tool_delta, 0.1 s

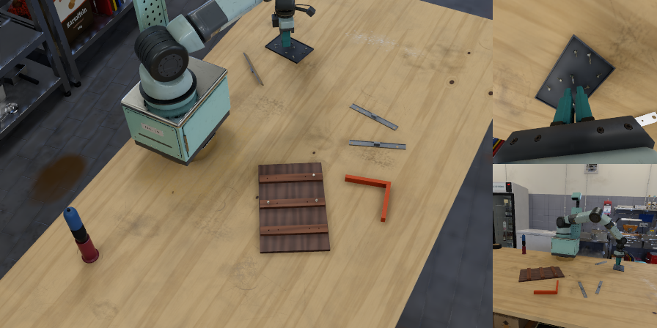R 51 1429 1748, 0 100 0, 8 0 -100, 10. Camera 1465, -5 77 64, 100 6 0

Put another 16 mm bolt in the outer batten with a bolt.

R517500503500500500500
